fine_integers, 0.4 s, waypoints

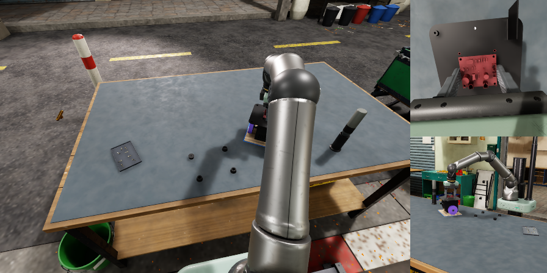R 624 -271 138, -8 -14 -99, -85 53 -1, 62. Base. Camera 12 135 683, 69 -13 -71, -18 -98 0
62370,-27132,13754,14486,-26253,1268,6182,0,0,0

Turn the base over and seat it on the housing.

62278,-27057,13166,14480,-26243,1277,5157,0,-8,0
